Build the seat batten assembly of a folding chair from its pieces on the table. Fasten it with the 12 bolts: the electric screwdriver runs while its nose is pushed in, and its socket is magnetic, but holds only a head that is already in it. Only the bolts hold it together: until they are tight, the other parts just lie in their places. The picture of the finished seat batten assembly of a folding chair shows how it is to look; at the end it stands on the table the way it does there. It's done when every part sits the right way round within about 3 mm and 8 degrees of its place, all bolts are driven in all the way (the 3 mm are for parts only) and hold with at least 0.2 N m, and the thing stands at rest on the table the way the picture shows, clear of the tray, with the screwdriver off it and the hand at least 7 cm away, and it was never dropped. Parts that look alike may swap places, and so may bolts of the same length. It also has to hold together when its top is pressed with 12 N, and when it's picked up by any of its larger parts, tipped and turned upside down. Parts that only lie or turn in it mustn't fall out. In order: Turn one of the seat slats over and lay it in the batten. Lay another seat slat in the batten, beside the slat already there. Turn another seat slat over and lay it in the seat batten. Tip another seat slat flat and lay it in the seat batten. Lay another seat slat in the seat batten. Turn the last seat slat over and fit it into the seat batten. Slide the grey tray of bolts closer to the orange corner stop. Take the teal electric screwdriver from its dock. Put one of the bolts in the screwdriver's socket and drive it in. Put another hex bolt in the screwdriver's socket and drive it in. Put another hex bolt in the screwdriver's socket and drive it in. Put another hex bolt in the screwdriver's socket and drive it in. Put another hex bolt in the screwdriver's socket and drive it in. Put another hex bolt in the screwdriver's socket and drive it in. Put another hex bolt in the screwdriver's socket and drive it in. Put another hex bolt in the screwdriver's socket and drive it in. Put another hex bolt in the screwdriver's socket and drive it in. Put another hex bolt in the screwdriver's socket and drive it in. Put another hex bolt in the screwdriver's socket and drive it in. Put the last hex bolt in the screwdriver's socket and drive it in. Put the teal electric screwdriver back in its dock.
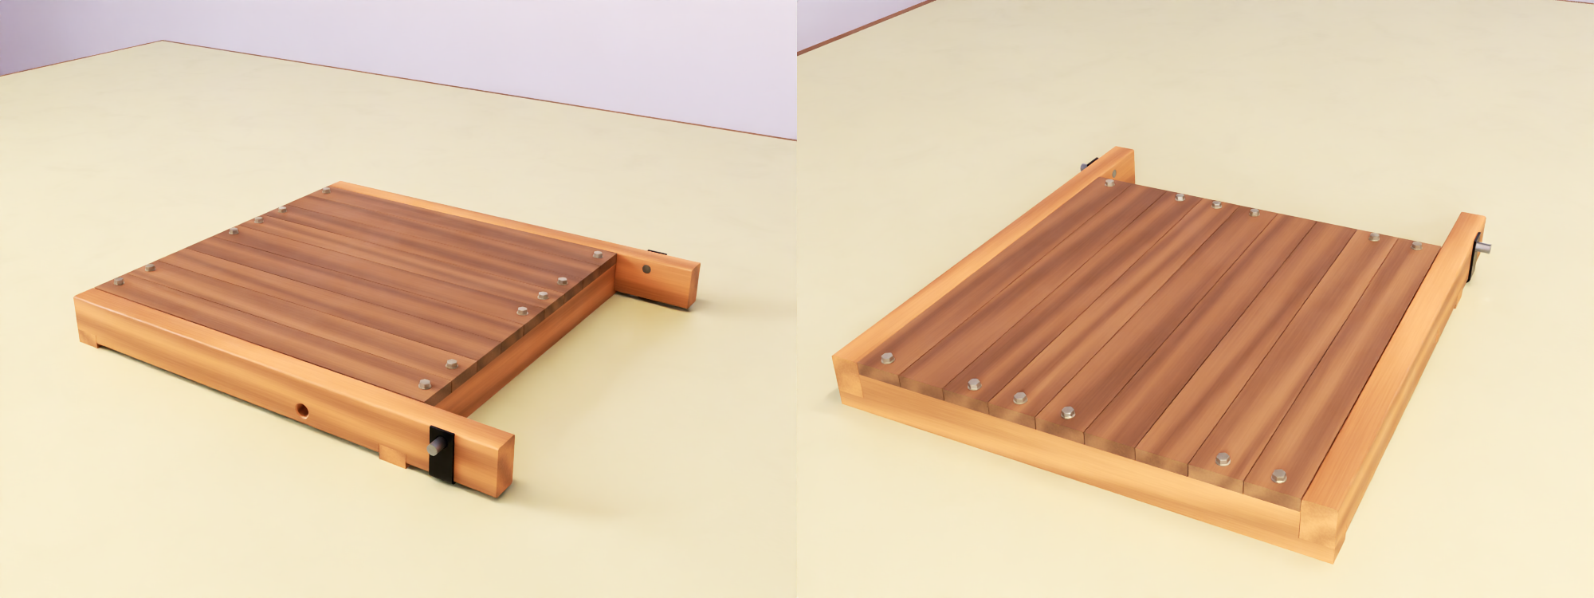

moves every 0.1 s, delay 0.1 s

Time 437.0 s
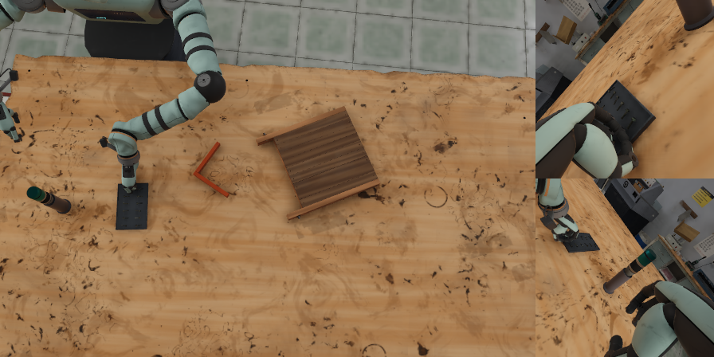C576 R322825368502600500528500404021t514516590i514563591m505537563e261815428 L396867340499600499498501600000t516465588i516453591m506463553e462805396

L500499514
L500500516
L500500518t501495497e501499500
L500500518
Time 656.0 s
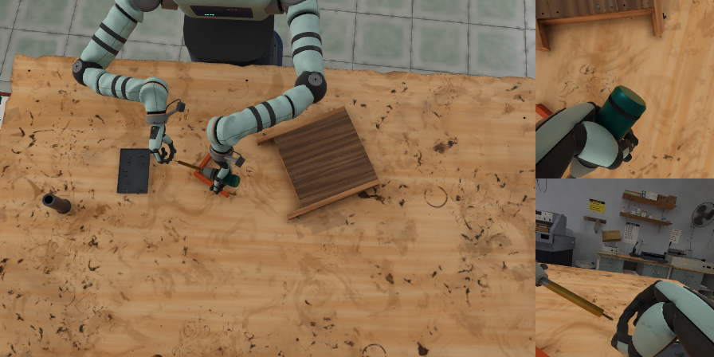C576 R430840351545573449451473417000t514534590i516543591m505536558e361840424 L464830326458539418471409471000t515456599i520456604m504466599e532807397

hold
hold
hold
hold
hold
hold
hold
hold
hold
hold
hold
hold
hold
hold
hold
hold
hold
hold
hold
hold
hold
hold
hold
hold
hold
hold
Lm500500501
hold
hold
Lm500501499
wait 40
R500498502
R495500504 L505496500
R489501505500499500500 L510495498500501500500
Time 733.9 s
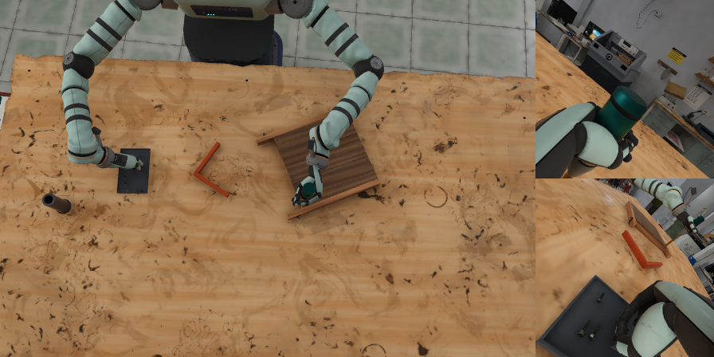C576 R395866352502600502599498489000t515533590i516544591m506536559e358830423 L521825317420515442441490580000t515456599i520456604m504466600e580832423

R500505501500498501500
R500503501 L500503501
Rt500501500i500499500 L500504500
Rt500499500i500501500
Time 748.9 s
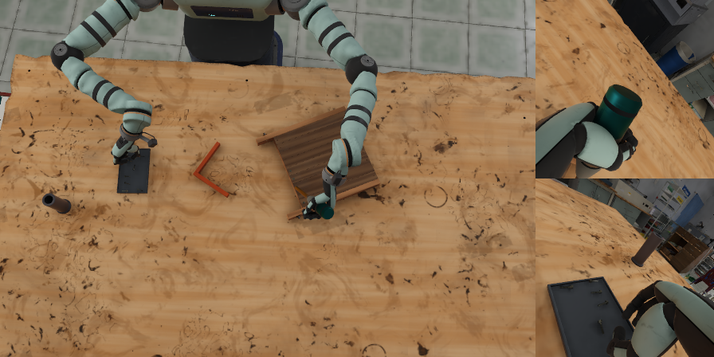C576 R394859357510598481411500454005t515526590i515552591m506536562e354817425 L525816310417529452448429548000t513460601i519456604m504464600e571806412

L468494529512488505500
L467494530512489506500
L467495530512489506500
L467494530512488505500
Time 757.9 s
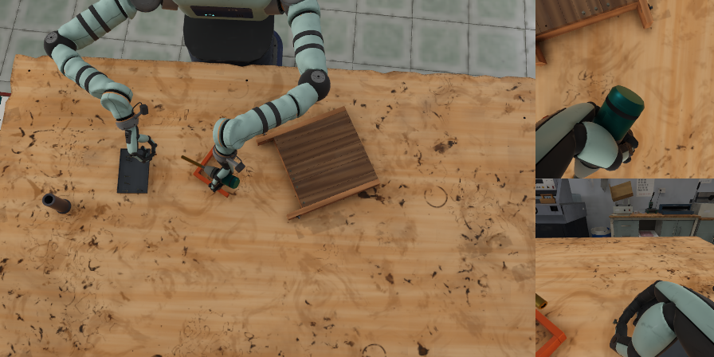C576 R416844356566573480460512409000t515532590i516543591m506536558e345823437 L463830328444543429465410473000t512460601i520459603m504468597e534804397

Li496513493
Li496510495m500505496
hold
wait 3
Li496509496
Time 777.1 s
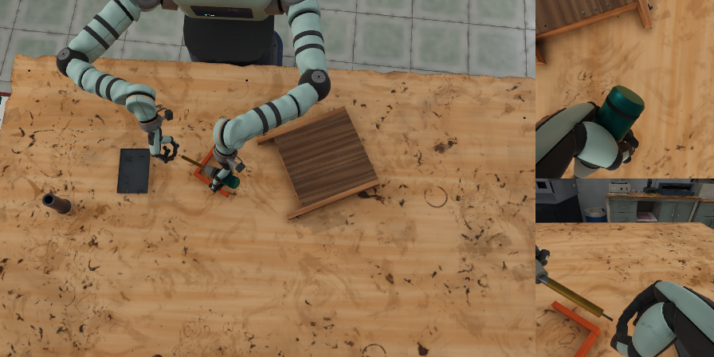C576 R433841356564576488454525415000t515533590i516542592m506536558e357820421 L464830328444543429465410473000t512459601i519459603m504468597e535804397

Le492522498
Le490525498
Le488524499
Le488521500
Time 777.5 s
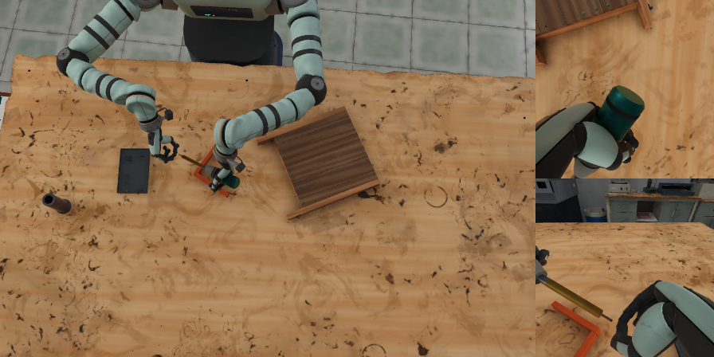C576 R433841356564576488454525415000t515533590i516542592m506536558e357820421 L464830328444543429465410473000t512459601i519459603m504468597e532814396

hold
hold
hold
hold
hold
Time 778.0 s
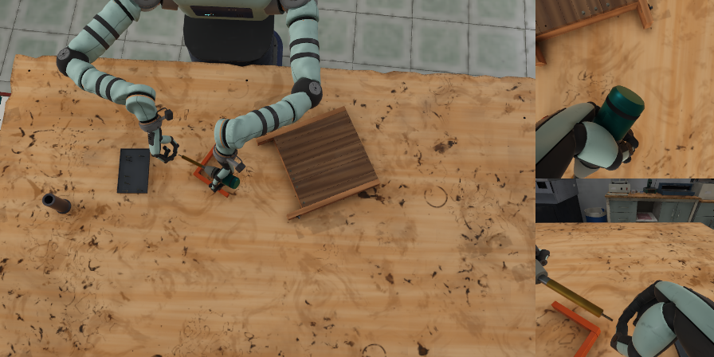C576 R433841356564576488454525415000t515533590i516542592m506536558e357820421 L464830328444543429466410473000t512459601i519459603m504468597e530816396

hold
hold
hold
hold
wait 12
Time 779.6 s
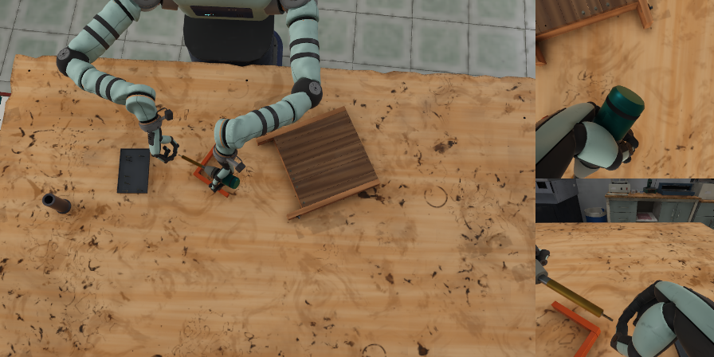C576 R433841356564576488454525415000t515533590i516542592m506536558e357820421 L464830328444543429466410473000t512459601i519459603m504468597e530816396

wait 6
R500498502
R497499504 L504496500
R493500506 L510495498
R487502508500500501500 L519494497499501499500e514494501
R483505509500499503500 L529493497497502499500e525490503
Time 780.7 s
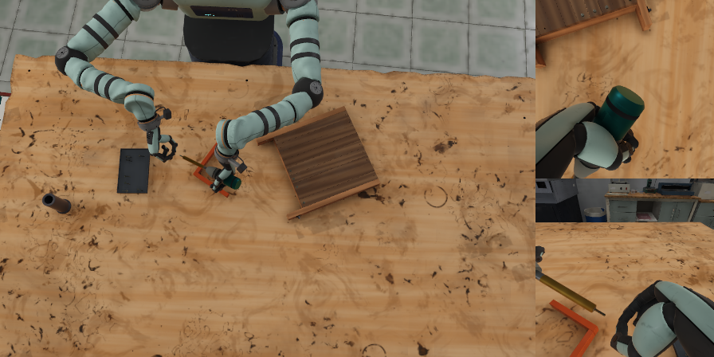C576 R431841357564576488454525415000t515533590i516542592m506536558e354820424 L466830327444543429465410473000t512459601i519459603m504468597e534815397

R479507509500497507500t500500499i500500499m499500501 L539493497496502498500
R477507509500496510500t500498500i499505500m499500502 L547493498495503497500
R478510507500494512500t500496500i499508500m500499503 L551495498495504497500
R479510504500493514500t500496501 L552496498494504497500
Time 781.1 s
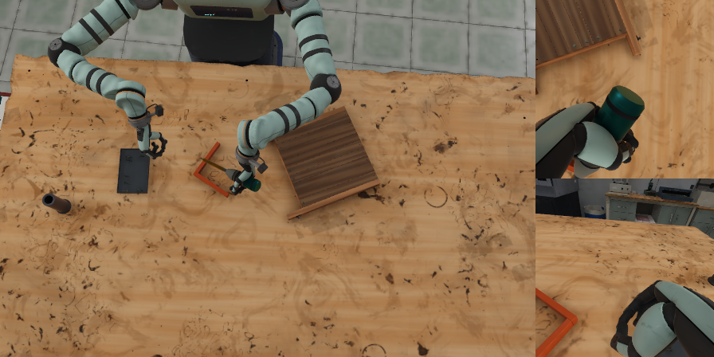C576 R421846361555583491456520413000t515532590i516545591m505536559e349818430 L484827325442539428461410482000t512459601i519459603m504468597e550814401

R479511502500493516500m500500502 L552496500494504497500
R479511502500493516500 L552495501494504497500
R479510502500493516500i500501500 L552493500493504496500
R480510502500493516500m500501501 L554493499493504496500i496513493
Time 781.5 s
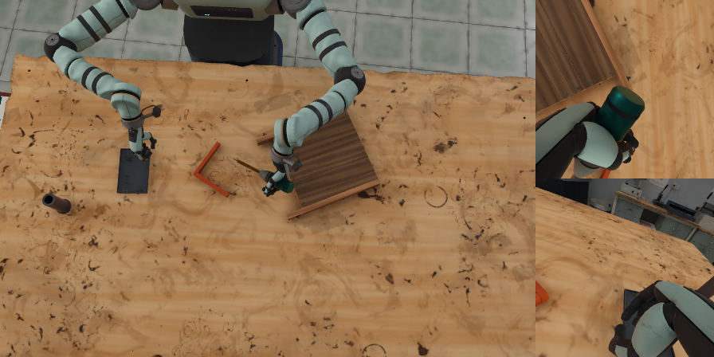C576 R410852362535594496462510408001t515529591i515550592m505536562e347818433 L507826324439535428456410493000t512459601i519459603m504468597e567815409

R480510502500493516500 L554494499494504497500
R481509502500493516500 L552494500494504497500i496512493e522505519
R484508503500494513500 L552495500493504496500i496511494
R486507503500495511500 L552497499493504496500
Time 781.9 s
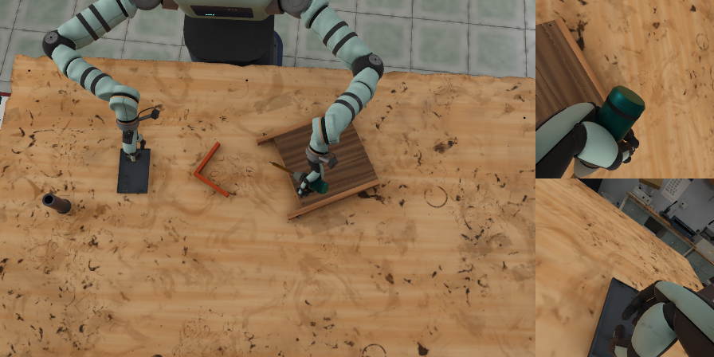C576 R401857362512599499471502404002t514529591i515551592m505537562e346817434 L531824323436530429452413506000t512459601i520460602m504468597e579816419

R490505502500497508500 L552495500494504496500
R493502502500498504500 L553493502494504497500
R497500502500499502500 L552493501493504497500
L550494500493504496500
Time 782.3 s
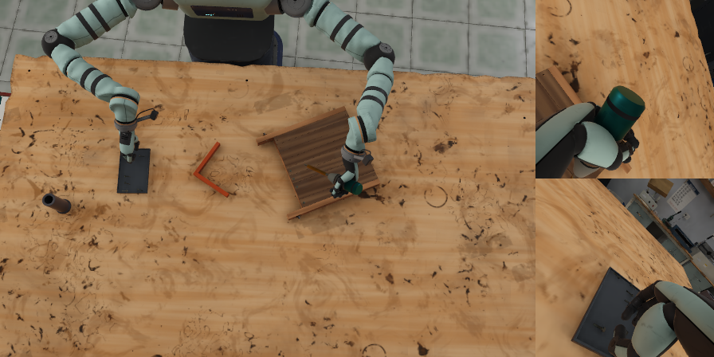C576 R396859363502600499476500403002t514529591i515551592m505537562e345818435 L555823322433526431448416518000t513459601i520460602m504468597e586816427

L550494499493503496500m500503498
L552494499493503497500
L551496500494504497500
L549497500494504496500
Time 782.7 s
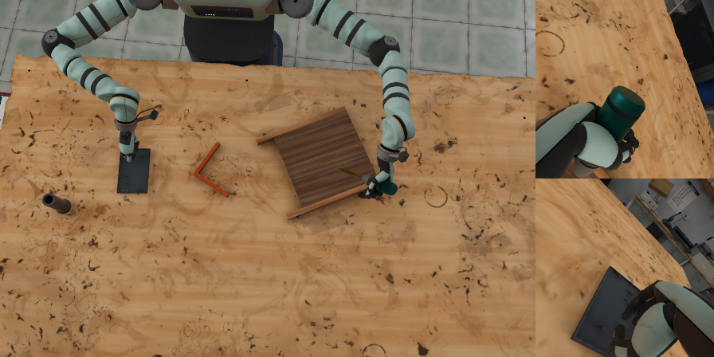C576 R397859363502600499475500403002t514529591i515551592m505537562e345818435 L578821321430522432446421530000t513459601i520460602m504468597e588815429

L544499500494503496500
L537502500495502497500
L527507501496502498500
L517510501497501498500
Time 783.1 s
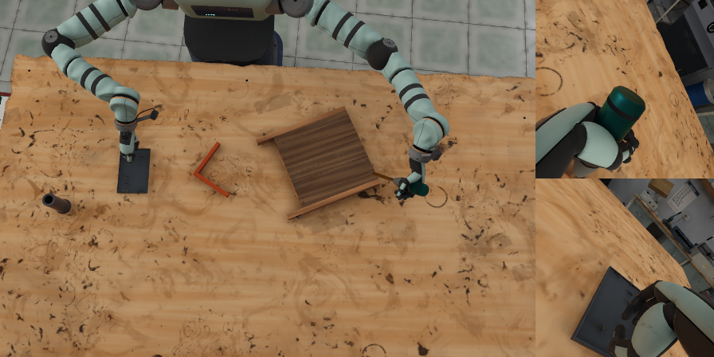C576 R397859363502600499475500403002t514529591i515551592m505537562e346818435 L597823321427520434445427540000t513459601i520460602m504468597e584814425

L508509501
L501508502
L498504503
L498500503
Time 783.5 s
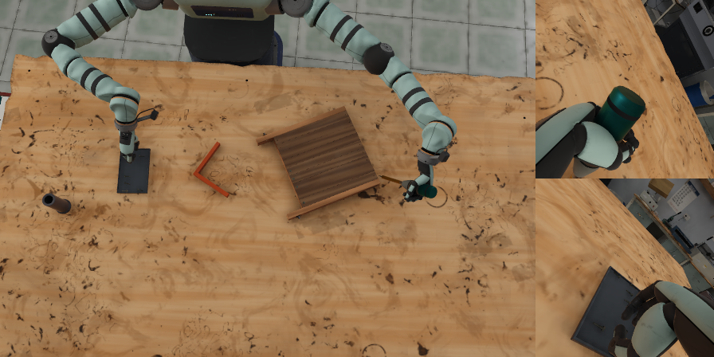C576 R397859363502600499475500403002t514529591i515551592m505537562e345818435 L601828321427519434444428541000t512459601i520460602m504468597e584816424

hold
hold
hold
hold
hold
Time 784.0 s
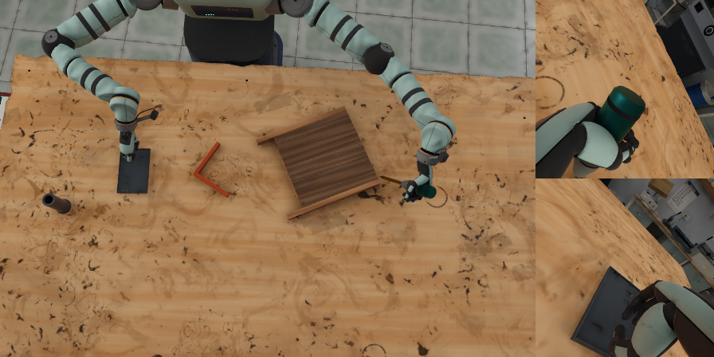C576 R397859363502600499475500403002t514529591i515551592m505537562e346818435 L601828321427519434444428541000t513459601i520460602m504468596e584816424

Lm499503497
hold
Lm499504497
hold
Lm500505497
hold
Lm500504497
Lm500503498
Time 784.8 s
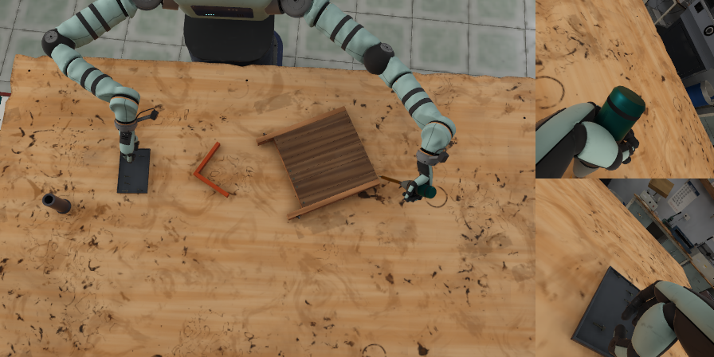C576 R397859363502600499475500403002t514529591i515551592m505537562e346818435 L601828321427519434444428541000t513459601i520460602m504469596e584816424

hold
hold
hold
hold
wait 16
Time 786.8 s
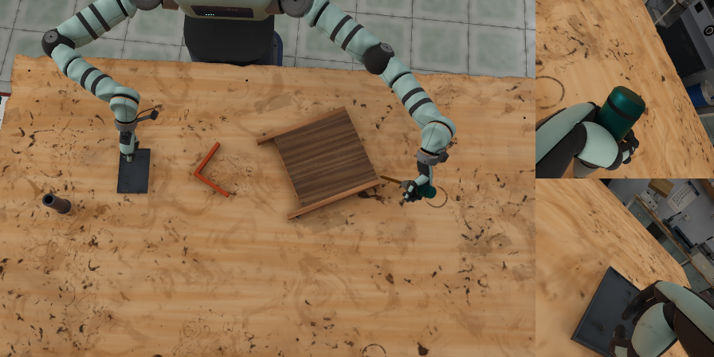C576 R397859363502600499475500403002t514529591i515551592m505537562e346818435 L601828321427519434444428541000t513459601i520460602m504469596e584816424

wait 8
R499500501
R502504500500501500500 L495498503
R506509500 L493500503
R507513500500501500500 L493501503
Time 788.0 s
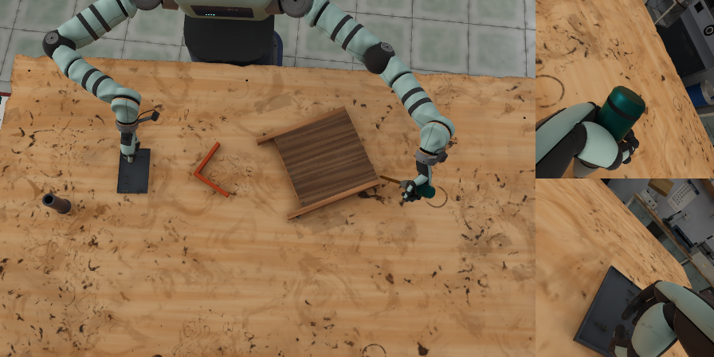C576 R398862362502600499475500403002t514529591i515551592m505537562e347819433 L600829321427519434444428541000t513459601i520460602m504469596e585817425

R506514500 L493501503
R504511500 L495500503
R500508501 L496500504
R499505502 L496500504
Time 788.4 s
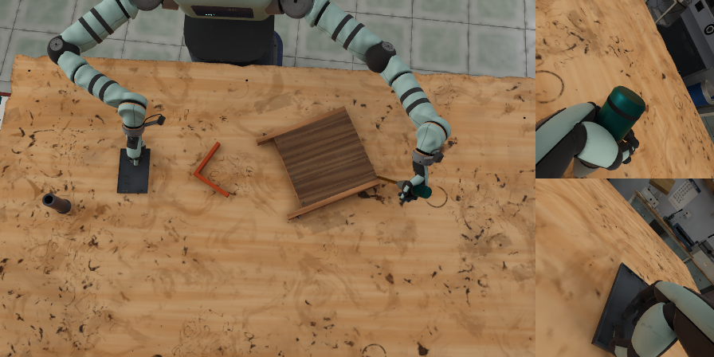C576 R400867362502600500474500403002t514529591i515551592m505537562e348823432 L598830321427519434444428541000t513459601i520460602m504469596e586818427

R500502502t500503500i500497500 L497500503
R500500501t500505500i500495500 L497500503
hold
Rt500504500i500495500 L497499502
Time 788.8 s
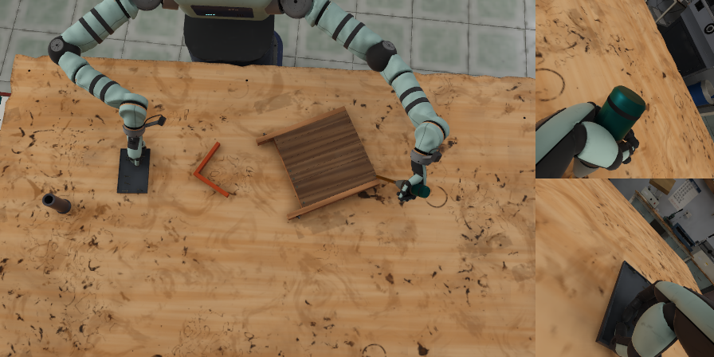C576 R400868362502600499474500403000t515532591i516547591m505537562e348823432 L598831322427519434444428541000t513459601i520460602m504469596e587819428

Rt500503500i500496500
Rt500499500i500498500
R499499501t500500498i500499499m500500499 L498499502500500500500
Rm500500498
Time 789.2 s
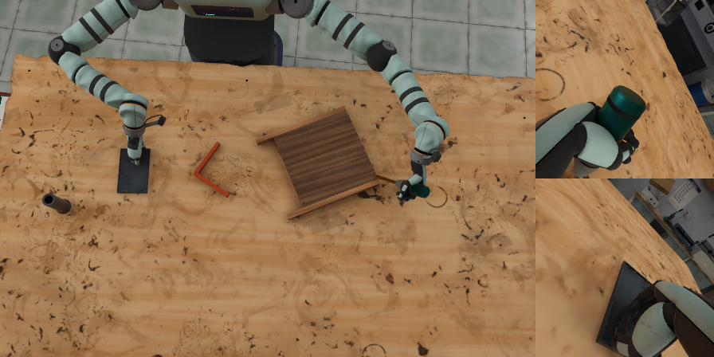C576 R400868362502600499474500403000t514533591i516545591m505537562e348823432 L597831322427520435444428541000t513459601i520460602m504469596e586819428

R499498501t500502499m500500497
Ri500499500
Rm500500498
hold
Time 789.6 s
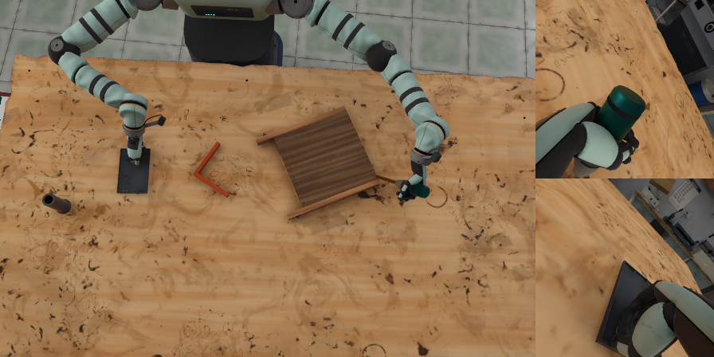C576 R400868362502600499474500403000t514534590i516545592m505537559e348823432 L597831322427520435444428542000t513459601i520460602m504469596e586819428

R499498501
Rt501501500
hold
hold
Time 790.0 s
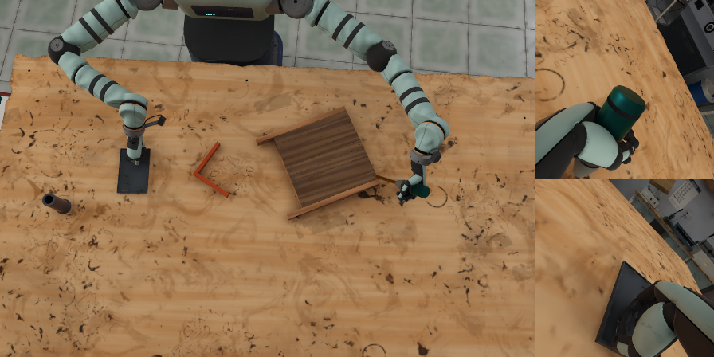C576 R400868362502600499474500403000t515534590i516545592m505537559e348823432 L597831322427520435444428542000t513459601i520460602m504469596e586819428

hold
hold
Ri500498499
hold
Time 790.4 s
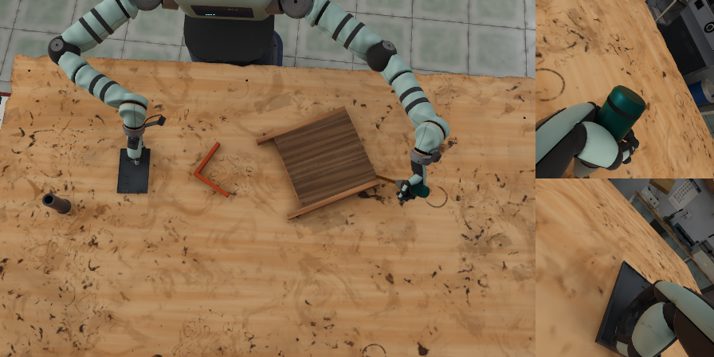C576 R400868362502600499474500403000t515533590i516545592m505537559e348823432 L597831322427520435444428542000t513459601i520460602m504469596e586819428

hold
hold
hold
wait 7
Rt500501500
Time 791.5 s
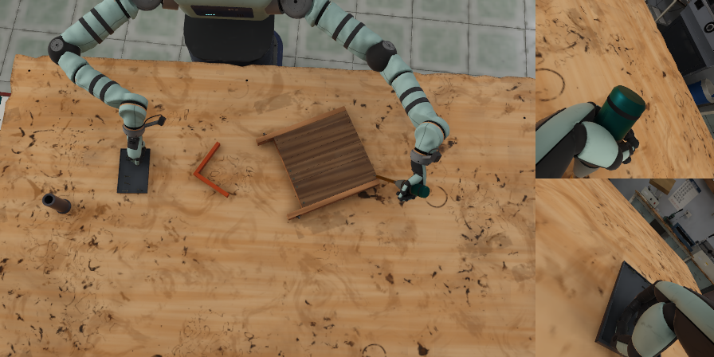C576 R400868362502600499474500403000t515533590i516544592m505537559e348823432 L597831322427520435444428542000t513459601i520460602m504469596e586819428

hold
hold
hold
hold
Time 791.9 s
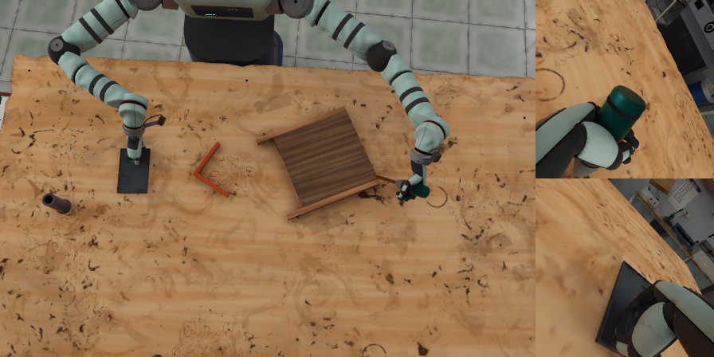C576 R400868362502600499474500403000t515533591i516544592m505537559e348823432 L597831322427520435444428542000t513459601i520460602m504469596e586819428

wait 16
Li496511494
hold
hold
L498498502499500499500i496512494
L495495505497500497500
L491492508494499494500e509511515
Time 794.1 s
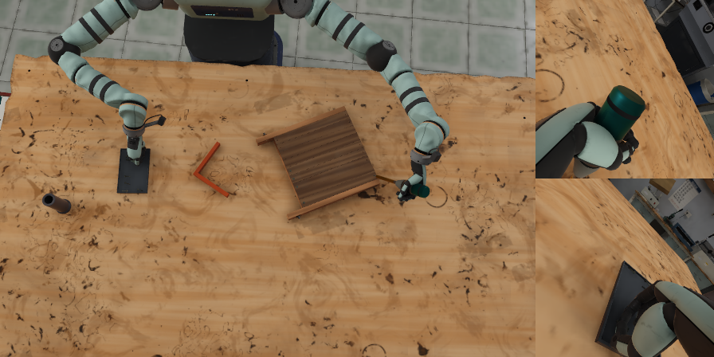C576 R400868362502600499474500403000t515533591i516544592m505537559e348823432 L597830322427520435443430543000t513459601i520460602m504469596e588819430

R499498502 L488490512491499490500
L485488514489500488500i496511494
L482488514489500488500t504488495
L482490514489500488500i496512493
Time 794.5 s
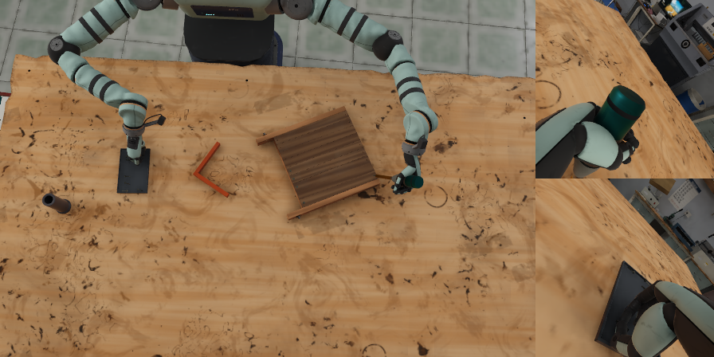C576 R400868362502600499474500403000t515533591i516544592m505537558e348823432 L591826327431522431432449552000t512459601i519460602m504469596e594822441

L482492515488500488500i496513493
L482494516488500488500
L482496517489501488500
Rt499502499 L482496516489501488500i496511494
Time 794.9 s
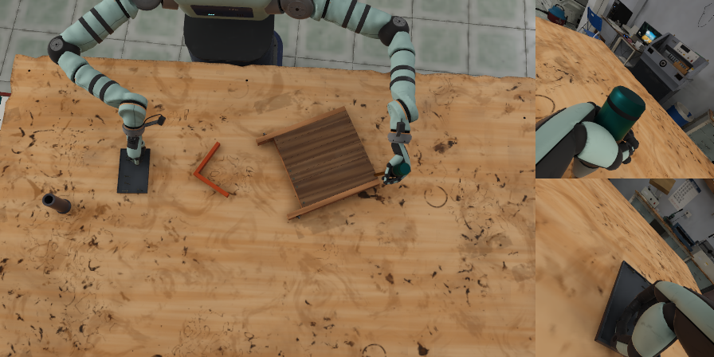C576 R400868362502600499474500403000t515533591i516544591m505537558e348823432 L584824333435523427424472559000t512459601i520461602m504469596e598821452

L485496514491501490500
L489497511493501493500
L493498507496500496500i496510495
L496499504498500498500
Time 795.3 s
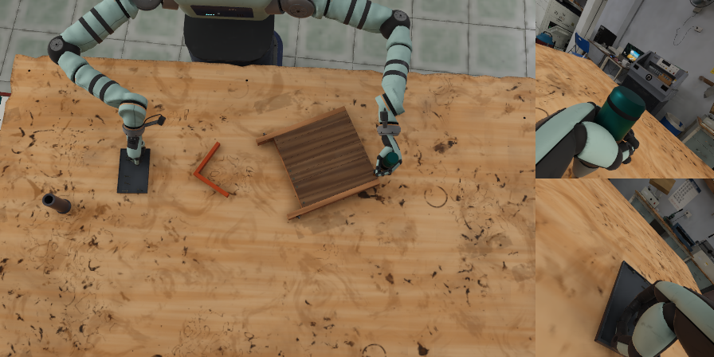C576 R400868362502600499474500403000t514533591i516544592m505537558e348823432 L579823337438522425422488561000t512459601i520461602m504469596e599824456

hold
hold
hold
hold
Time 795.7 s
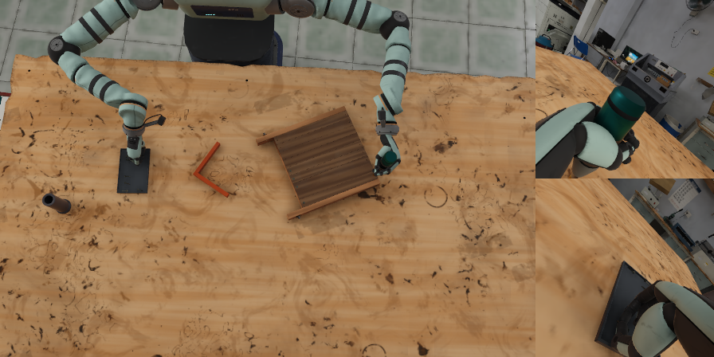C576 R400868362502600499474500403000t514533591i516544592m505537558e348823432 L579824338438522425422489562000t513459601i520460602m504469596e599825457

hold
hold
Rt501502499
hold
